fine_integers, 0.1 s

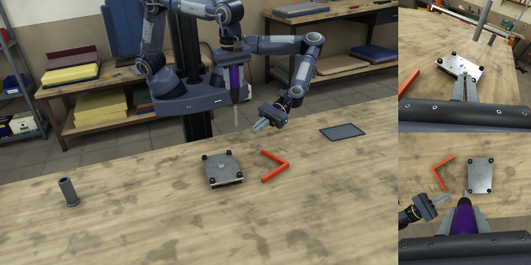R 515 36 323, 0 0 -100, 0 -100 0, 32. L 490 115 116, 33 -90 -27, -90 -39 20, 3. Base. Camera 1398 -246 688, -85 14 -50, 23 97 -12
51502,3633,32296,31406,49,57,3179,49010,11497,11570,17708,-9766,11557,271,0,0,0

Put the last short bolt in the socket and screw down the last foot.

50314,6866,32433,31450,23,109,0,48987,10073,11966,16708,-10738,12842,40,10,1,0
